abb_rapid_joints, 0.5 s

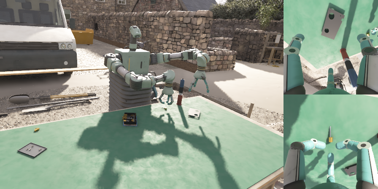R joints 75 -6 -81 86 -149 123 160, 424 129 53, 0 0 -100, 38 92 0, 30, tips 0 -23 132, 19 11 132, -20 11 133. L joints 111 48 -107 86 -111 109 -89, 540 330 199, -1 0 -100, 0 -100 0, 142, tips 0 82 147, 71 -41 147, -71 -41 147. Torso joints 280. Base. Camera 1523 -789 650, -80 49 -35, 50 86 7
T_ROB_R: MoveAbsJ [74.7,-6.0,-80.8,86.3,-149.2,123.2,159.5], vmax, fine, tool0;
T_ROB_R: g_MoveTo 29.7;
T_ROB_R: Set_thumb [0.0,-23.2,132.5];
T_ROB_R: Set_index [19.4,11.5,132.2];
T_ROB_R: Set_middle [-19.7,11.4,132.5];
T_ROB_L: MoveAbsJ [110.9,47.6,-106.9,85.5,-111.4,109.3,-89.3], vmax, fine, tool0;
T_ROB_L: g_MoveTo 142.1;
T_ROB_L: Set_thumb [0.0,82.0,146.6];
T_ROB_L: Set_index [71.1,-41.0,146.5];
T_ROB_L: Set_middle [-71.1,-41.0,146.5];
Set_torso [280.3];
Set_base [0.0,0.0,0.0];

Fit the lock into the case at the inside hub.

T_ROB_R: MoveAbsJ [69.3,3.5,-79.0,97.6,-146.3,108.9,142.1], vmax, fine, tool0;
T_ROB_R: g_MoveTo 19.1;
T_ROB_R: Set_thumb [0.0,-17.5,130.5];
T_ROB_R: Set_index [13.4,7.4,129.3];
T_ROB_R: Set_middle [-13.7,7.4,129.1];
T_ROB_L: MoveAbsJ [110.9,47.6,-107.0,85.6,-111.5,109.3,-89.2], vmax, fine, tool0;
